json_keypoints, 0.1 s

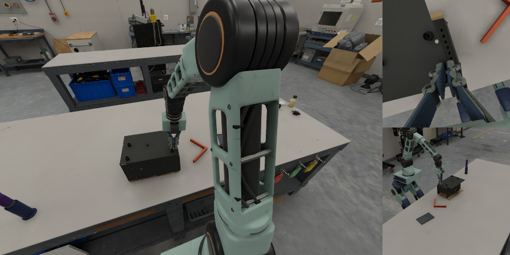R 479 35 175, 7 7 -99, -16 -98 -8, 6. Base. Camera 0 107 691, 72 -25 -65, -32 -95 0
{"arm": {"points": [470.4, 26.7, 294.8, 481.3, 48.2, 176.5, 477.1, 22.6, 174.3]}, "base": [0.0, 0.0, 0.000]}

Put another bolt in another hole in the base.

{"arm": {"points": [471.1, 26.6, 293.3, 481.8, 45.0, 174.7, 478.5, 25.2, 173.1]}, "base": [0.0, 0.1, 0.000]}
